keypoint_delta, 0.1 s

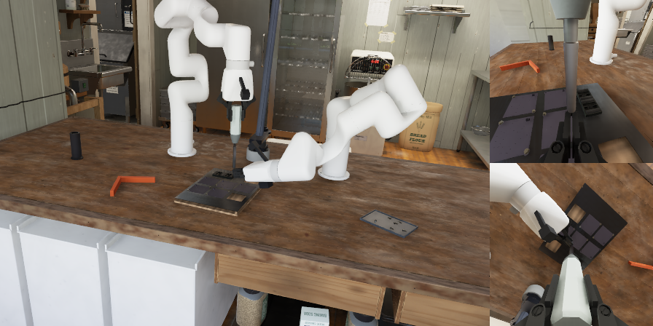R -13 327 1364, 1 100 0, -96 1 -29, 34. L 10 538 1350, -79 30 53, 55 0 83, 2. Camera 604, 2 35 94, 100 -5 0

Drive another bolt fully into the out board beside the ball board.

R500500498468500491532500513 L500500500498498496503498503
